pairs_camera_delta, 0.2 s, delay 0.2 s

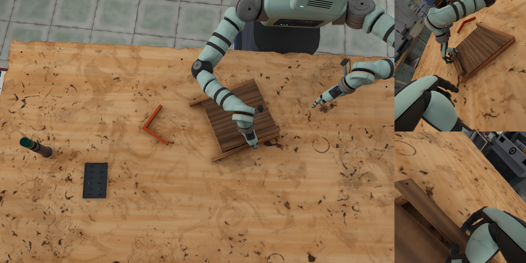R 222 28 1459, 3 3 100, 35 94 -4, 13, tips 14 22 91, 14 56 91, 5 38 53. L 501 -126 1371, 11 18 98, 84 -54 0, 61, tips 13 11 103, 13 -89 104, 5 -36 62. Base. Camera 1466, 1 -25 -97

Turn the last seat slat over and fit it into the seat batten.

R: position x=+1 y=+1 z=+3 rotation rx=-0.1 ry=+0.0 rz=+0.0 grip=-13 thumb thumb_x=+1 thumb_y=+11 thumb_z=-4 index index_x=+2 index_y=-11 index_z=-5 middle middle_x=+0 middle_y=+0 middle_z=+0 | L: position x=+0 y=+0 z=+0 grip=-1 thumb thumb_x=+0 thumb_y=+0 thumb_z=+0 index index_x=+0 index_y=+0 index_z=+0 middle middle_x=+0 middle_y=-1 middle_z=+0 | base forward=+0 left=+0 turn_left=+0.0
